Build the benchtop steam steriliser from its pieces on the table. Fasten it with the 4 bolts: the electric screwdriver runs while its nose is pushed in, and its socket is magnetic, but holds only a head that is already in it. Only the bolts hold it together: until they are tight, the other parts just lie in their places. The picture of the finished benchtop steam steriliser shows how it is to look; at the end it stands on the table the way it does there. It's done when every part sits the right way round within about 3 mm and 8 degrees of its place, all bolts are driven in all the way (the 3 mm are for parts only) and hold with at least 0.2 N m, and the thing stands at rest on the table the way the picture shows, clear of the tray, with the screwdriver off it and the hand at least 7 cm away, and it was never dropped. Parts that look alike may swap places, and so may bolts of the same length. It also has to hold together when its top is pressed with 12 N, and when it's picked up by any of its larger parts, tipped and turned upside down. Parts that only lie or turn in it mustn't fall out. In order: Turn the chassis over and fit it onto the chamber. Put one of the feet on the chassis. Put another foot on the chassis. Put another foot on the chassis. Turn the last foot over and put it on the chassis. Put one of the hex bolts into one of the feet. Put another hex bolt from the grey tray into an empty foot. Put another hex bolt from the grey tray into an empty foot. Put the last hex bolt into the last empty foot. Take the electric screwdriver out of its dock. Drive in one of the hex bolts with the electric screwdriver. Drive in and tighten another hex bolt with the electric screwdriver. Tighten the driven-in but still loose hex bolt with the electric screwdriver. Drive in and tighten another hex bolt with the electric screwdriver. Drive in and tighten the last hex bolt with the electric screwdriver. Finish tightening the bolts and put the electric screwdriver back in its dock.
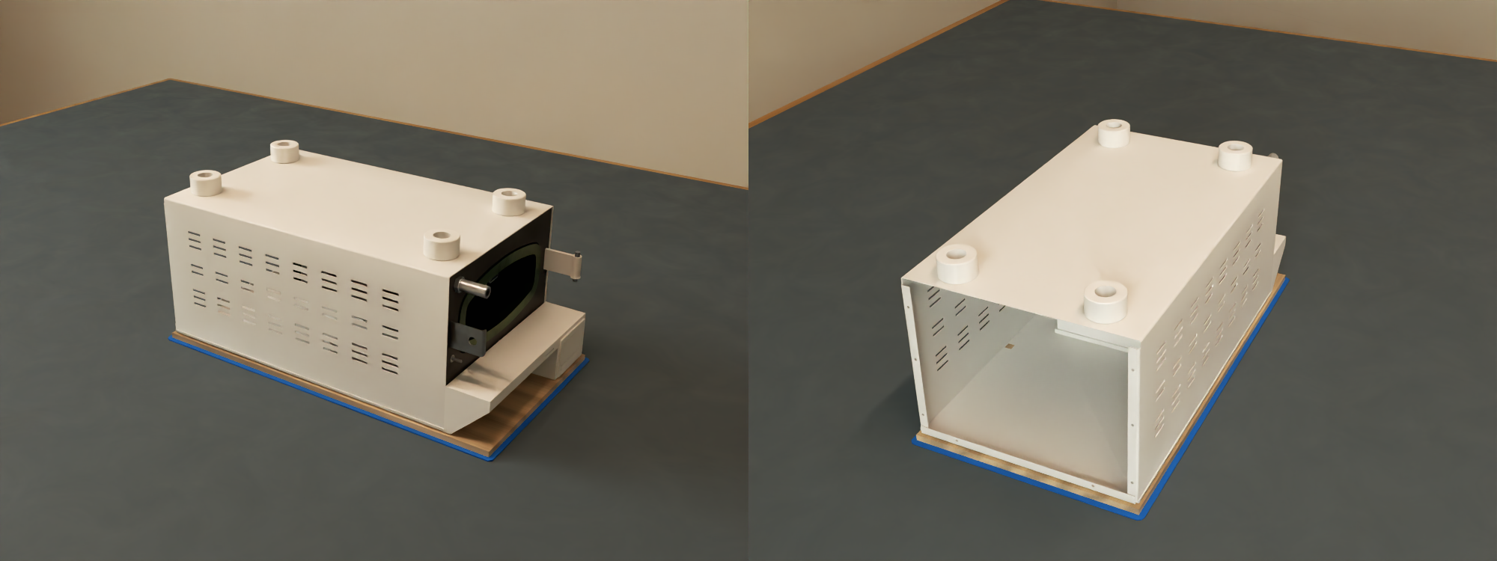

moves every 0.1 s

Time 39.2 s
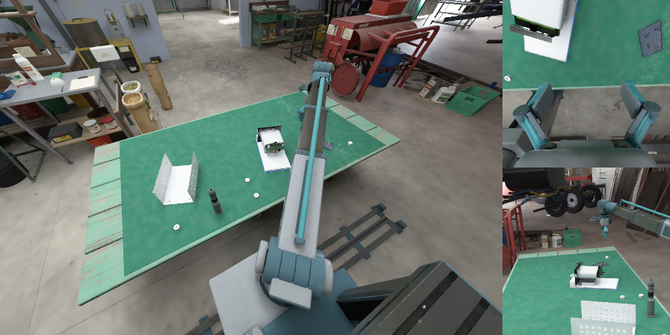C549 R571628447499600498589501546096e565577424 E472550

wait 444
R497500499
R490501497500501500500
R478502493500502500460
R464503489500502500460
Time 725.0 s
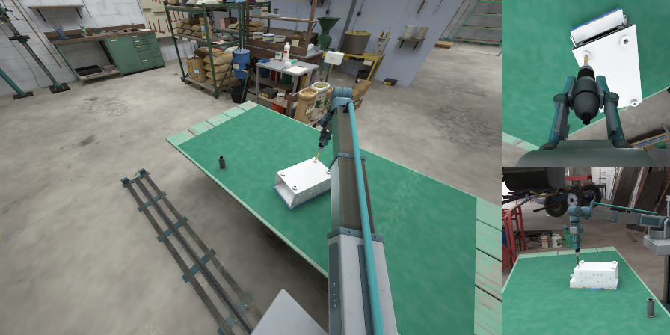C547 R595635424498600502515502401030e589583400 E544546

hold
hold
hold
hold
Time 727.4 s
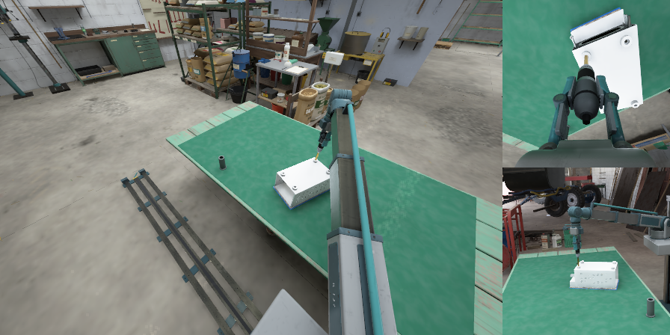C547 R595636425498600502515502401030e589585400 E544546

R500506500
hold
hold
hold
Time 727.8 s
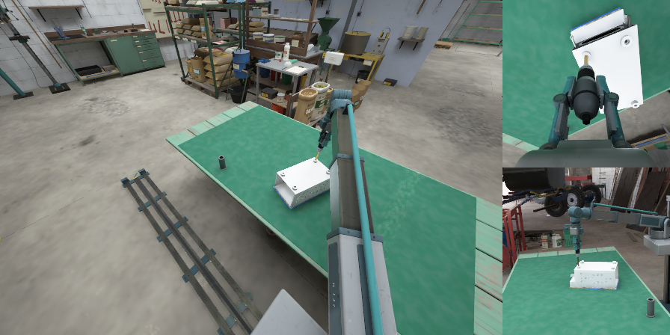C547 R595637425498600502515502401030e589585400 E544546

hold
hold
hold
hold
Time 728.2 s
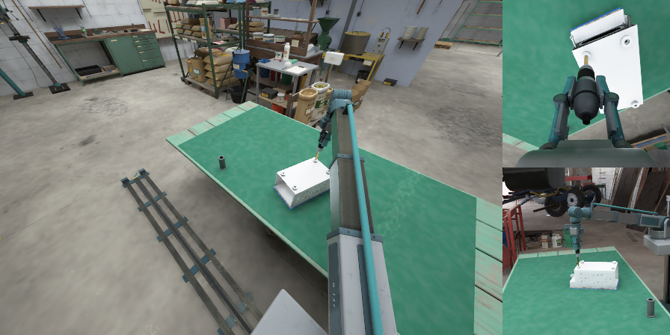C547 R595637425498600502515502401030e589585400 E544546

hold
hold
hold
hold
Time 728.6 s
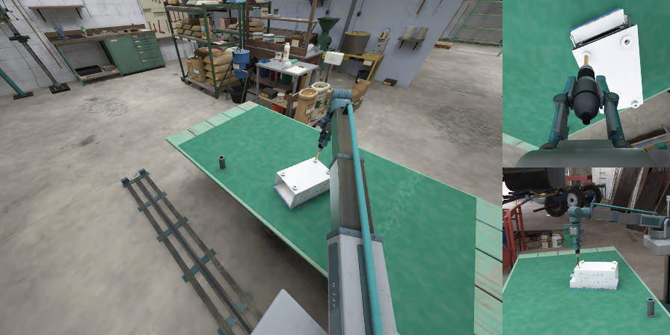C547 R595637425498600502515502401030e589585400 E544546

hold
hold
hold
hold
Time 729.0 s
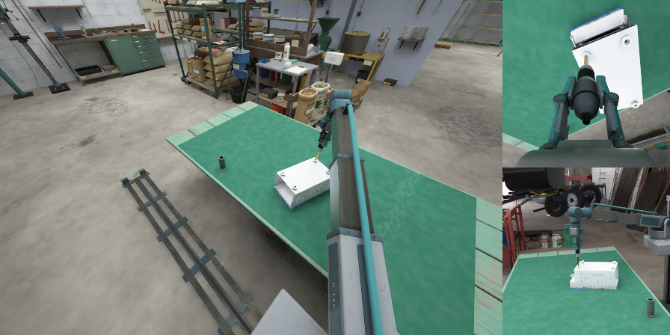C547 R595637425498600502515502401030e589585400 E544546

hold
R500505500
R500503500
hold
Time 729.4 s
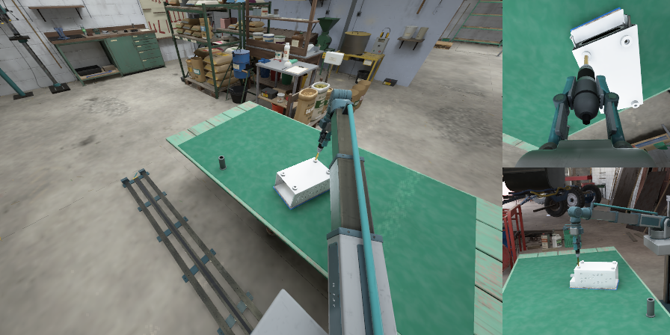C547 R595636425498600502515502401030e589585400 E544546

R500503500
hold
hold
hold
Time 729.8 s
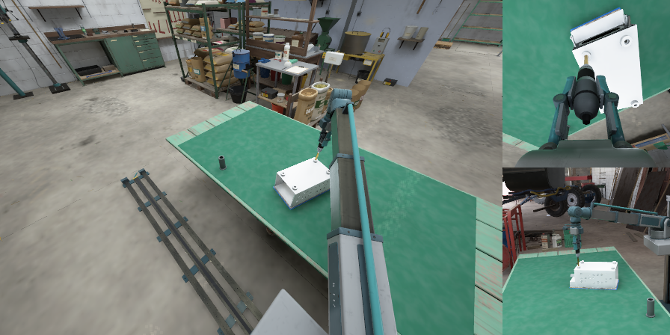C547 R595636425498600502515502401030e589584400 E544546

hold
hold
R500501500
R501498500
